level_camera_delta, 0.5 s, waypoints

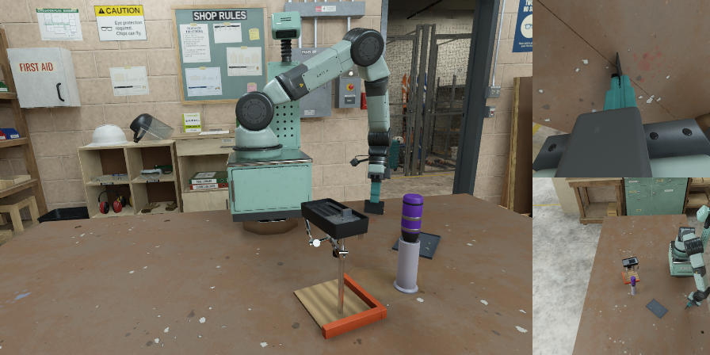R 376 337 971, -13 96 -24, -47 -28 -84, 1. Camera 391, -1 24 97, 100 4 0

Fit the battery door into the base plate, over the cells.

R468499423563500466499
